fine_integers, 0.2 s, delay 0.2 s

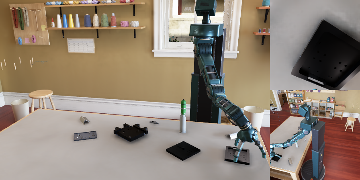R 499 368 789, -5 -1 -100, 13 -99 0, 148, tips 0 -93 148, 79 46 148, -79 46 148. Base. Camera 1828 454 1548, -83 -47 -30, -49 87 -3
49945,36762,78859,31288,2051,-731,14780,0,-9253,14786,7932,4580,14801,-7916,4570,14815,0,0,0

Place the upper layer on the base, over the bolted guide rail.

50006,36777,77966,31302,2044,-714,14780,0,-9253,14789,7975,4552,14779,-7923,4579,14789,1,0,1
